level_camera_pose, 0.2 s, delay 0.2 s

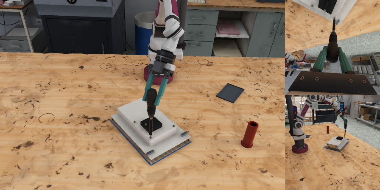R 32 558 724, -30 82 -48, 85 0 -53, 36. Camera 815, 0 60 80, 100 0 0
R508639431470582452585500447036

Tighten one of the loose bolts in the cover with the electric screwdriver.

R508642431470582452585500447026
